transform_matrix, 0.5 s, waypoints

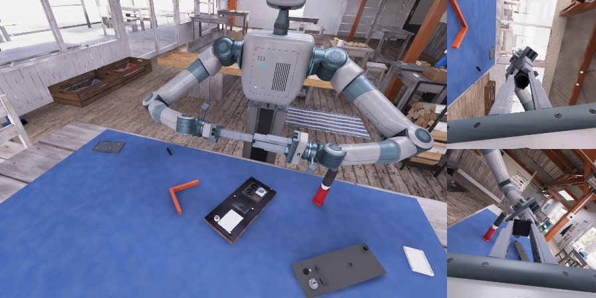R 470 -17 290, -1 100 -1, 87 1 50, 35. L 476 9 288, 0 -100 0, 26 0 97, 30. Base. Camera 1121 57 726, -77 -20 -61, -29 96 4
right matrix: -0.498 0.867 -0.011 0.470 -0.001 0.013 1.000 -0.017 0.867 0.498 -0.006 0.290; gripper: 0.035
left matrix: 0.965 0.261 0.000 0.476 -0.001 0.004 -1.000 0.009 -0.261 0.965 0.004 0.288; gripper: 0.030
base: 0.000 0.000 0.000

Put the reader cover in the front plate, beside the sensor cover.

right matrix: -0.499 0.866 -0.010 0.471 0.000 0.012 1.000 -0.017 0.866 0.499 -0.006 0.290; gripper: 0.025
left matrix: 0.966 0.260 -0.001 0.475 -0.001 0.003 -1.000 0.018 -0.260 0.966 0.003 0.289; gripper: 0.048
